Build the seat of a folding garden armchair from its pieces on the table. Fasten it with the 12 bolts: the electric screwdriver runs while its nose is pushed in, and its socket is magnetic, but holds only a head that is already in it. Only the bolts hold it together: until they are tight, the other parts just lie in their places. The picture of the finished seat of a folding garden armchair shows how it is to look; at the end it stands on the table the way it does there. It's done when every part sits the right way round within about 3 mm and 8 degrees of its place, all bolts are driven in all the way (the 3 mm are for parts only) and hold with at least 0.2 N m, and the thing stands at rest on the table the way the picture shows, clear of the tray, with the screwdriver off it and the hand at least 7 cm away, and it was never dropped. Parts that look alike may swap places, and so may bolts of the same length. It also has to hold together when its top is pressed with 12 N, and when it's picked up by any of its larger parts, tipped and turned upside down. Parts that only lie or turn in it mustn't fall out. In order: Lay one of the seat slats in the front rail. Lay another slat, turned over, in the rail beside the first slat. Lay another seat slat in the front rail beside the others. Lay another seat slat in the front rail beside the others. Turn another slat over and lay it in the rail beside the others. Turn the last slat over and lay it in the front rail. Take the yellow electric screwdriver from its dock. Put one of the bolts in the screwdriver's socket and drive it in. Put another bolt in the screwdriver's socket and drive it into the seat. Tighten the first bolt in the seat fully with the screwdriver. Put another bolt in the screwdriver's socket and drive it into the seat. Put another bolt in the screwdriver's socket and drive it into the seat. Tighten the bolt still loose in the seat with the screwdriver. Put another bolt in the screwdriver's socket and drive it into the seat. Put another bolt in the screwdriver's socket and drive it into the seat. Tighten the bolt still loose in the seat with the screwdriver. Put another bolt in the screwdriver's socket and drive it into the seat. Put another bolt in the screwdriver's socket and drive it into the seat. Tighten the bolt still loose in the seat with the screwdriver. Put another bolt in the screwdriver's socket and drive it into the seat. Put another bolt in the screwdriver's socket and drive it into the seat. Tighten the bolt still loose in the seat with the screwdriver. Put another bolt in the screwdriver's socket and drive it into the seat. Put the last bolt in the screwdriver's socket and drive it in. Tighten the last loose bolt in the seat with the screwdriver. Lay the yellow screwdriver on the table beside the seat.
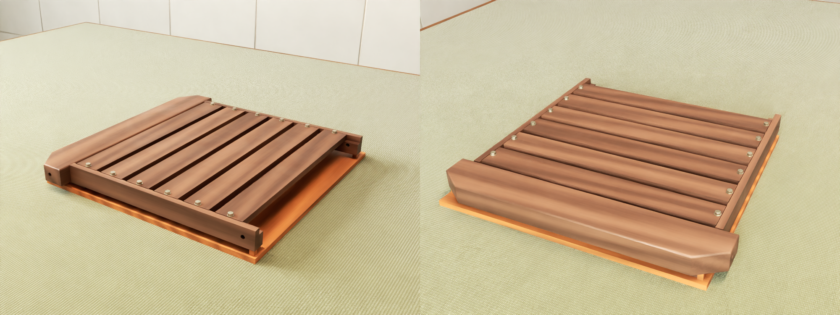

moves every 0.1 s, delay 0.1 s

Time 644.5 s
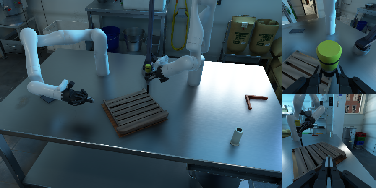C538 R433698489598512482482499402002e335641563 L511687531439559553566500575031e574570522

L500496500
L500494500
L500492499
L501489499
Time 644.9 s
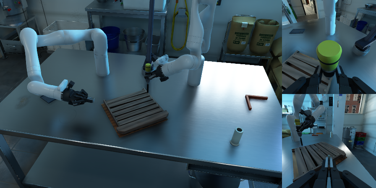C538 R433698489598512482482499402002e335641563 L511685531439559553566500575031e574569523

L500485499
L494477496500498500500
L485471492500496500500
L474473485500494500500
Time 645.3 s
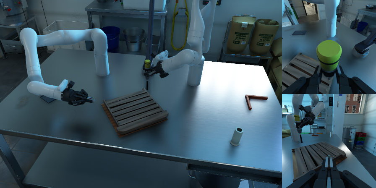C538 R433698489598512482482499402002e335641563 L508676529438559551564500577031e576565530

L466479479501492501500
L459482475501491501500
L456484476500490501500
L454484477500489501500
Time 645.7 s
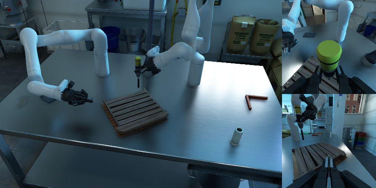C538 R433698489598512482482499402002e335641563 L492668520432559544554499584031e572564532

L454485477500488500500
L455486477499488500500
L455486476499488501500
L456487476500488501500
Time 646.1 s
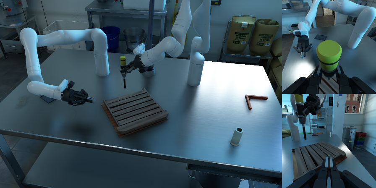C538 R433698489598512482482499402002e335641563 L473662510426559532539499592031e567565534

L457487477500488501500
L457487477499489500500
L458486474499489500500
L457488472499489500500
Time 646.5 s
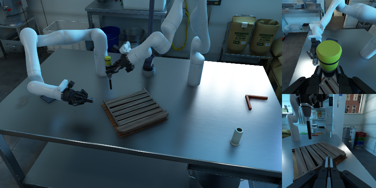C538 R433698489598512482482499402002e335641563 L454657500422559520524499597031e560567534

L458490472499490501500
L462493475499492501500
L469498478500493501500
L480506486500495501500
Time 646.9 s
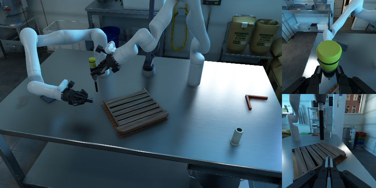C538 R433698489598512482482499402002e335641563 L438654490420559511513499599031e551572532

L490512493
L497511497499498500500
L500506499
L500501500
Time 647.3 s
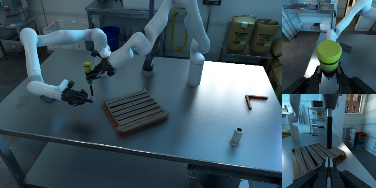C538 R433698489598512482482499402002e335641563 L436658488419558508510499600031e549574530

hold
hold
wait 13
L501502500
L502505501
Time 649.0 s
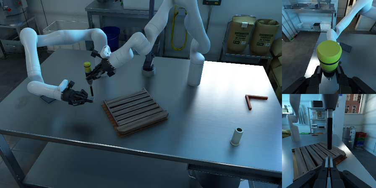C538 R433698489598512482482499402002e335641563 L436658488419559508510500600031e549574530

L502507501
L501507500
L501506500
L501505500
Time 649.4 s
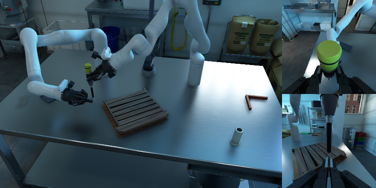C538 R433698489598512482482499402002e335641563 L436661488419559508510499600031e549574529

L501503500
L501502500e497501501
L501503500
L500503501
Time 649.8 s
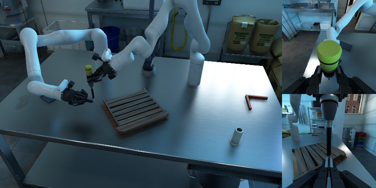C538 R433698489598512482482499402002e335641563 L437663488419558508510499600031e548575529

hold
L499503501
R501498499 L498502501
L497502501
